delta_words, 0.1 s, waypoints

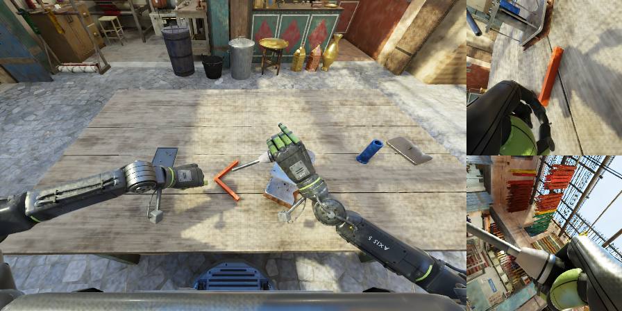R 113 345 342, -25 15 96, -55 -84 -1, 0, tips 15 43 122, 21 49 125, 4 45 121, -12 47 122, -27 89 109. L -137 533 307, -7 92 37, -97 2 -23, 0, tips 18 -39 106, 20 -51 108, 7 -45 63, -10 -43 56, -22 -41 51. Base. Head 0 50. Camera 581, 0 77 64, 100 0 0

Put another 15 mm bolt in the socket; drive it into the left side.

R right 1 tipaway 0t508523490i497474485m500499499r500500500l500500500 L left 1 up 4 near 3 tipaway 5 cw 7 tipleft 3t500497498i500503498m500500500r500501501l500500501 B500500500 E502500
